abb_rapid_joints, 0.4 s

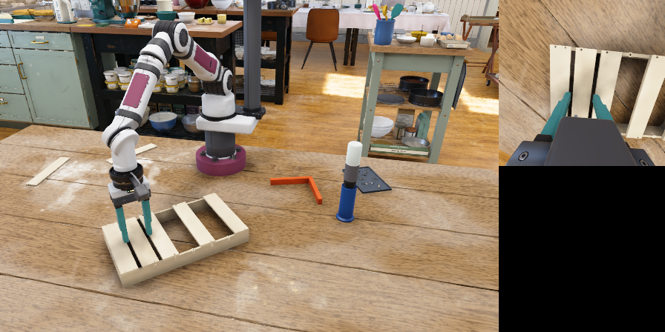R joints 7 50 81 -16 57 115, 476 -59 816, 0 0 -100, -69 72 0, 43. Camera 1113 360 1376, -86 -20 -47, -23 97 0
MoveAbsJ [6.9,49.7,81.5,-15.6,56.7,114.5], vmax, fine, tool0;
g_MoveTo 43.3;

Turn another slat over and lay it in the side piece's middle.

MoveAbsJ [12.6,40.6,93.8,-14.2,52.8,121.2], vmax, fine, tool0;
g_MoveTo 45.5;
